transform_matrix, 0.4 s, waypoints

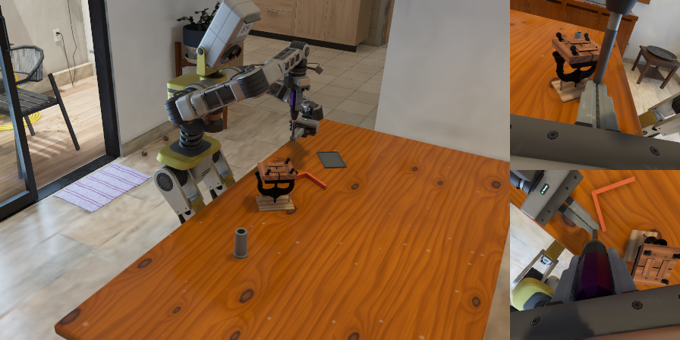R 337 104 317, 0 1 -100, 84 -54 0, 33. L 337 115 178, 0 -98 -18, -100 1 -1, 1. Base. Camera 1055 -1539 993, -42 78 -47, 87 49 3
right matrix: 0.539 0.842 0.003 0.337 0.842 -0.539 0.008 0.104 0.008 -0.002 -1.000 0.317; gripper: 0.033
left matrix: -0.013 -1.000 -0.004 0.337 -0.177 0.007 -0.984 0.115 0.984 -0.012 -0.177 0.178; gripper: 0.001
base: 0.000 0.000 0.000

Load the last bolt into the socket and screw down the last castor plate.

right matrix: 0.277 0.961 0.000 0.337 0.961 -0.277 0.007 0.104 0.007 -0.002 -1.000 0.318; gripper: 0.022
left matrix: -0.014 -1.000 -0.005 0.337 -0.177 0.007 -0.984 0.115 0.984 -0.013 -0.177 0.178; gripper: 0.000
